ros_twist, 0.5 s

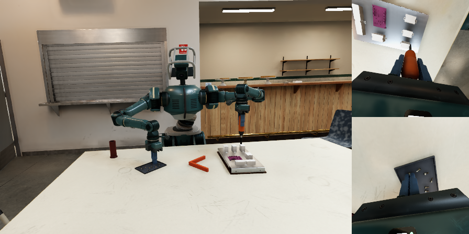R 463 -216 15, 0 0 -100, 82 57 0, 2. L 386 313 194, -1 0 -100, -100 5 1, 34. Base. Camera 1565 -147 467, -98 6 -18, 6 100 -4

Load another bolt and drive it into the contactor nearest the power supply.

right_twist: {linear: {x: 0.000, y: 0.001, z: 0.049}, angular: {x: 0.00, y: 0.01, z: 0.00}}
right_gripper: {position: 0.000}
left_twist: {linear: {x: 0.000, y: 0.000, z: 0.000}, angular: {x: 0.00, y: 0.00, z: 0.00}}
left_gripper: {position: 0.000}
cmd_vel: {linear: {x: 0.000, y: 0.000}, angular: {z: 0.000}}
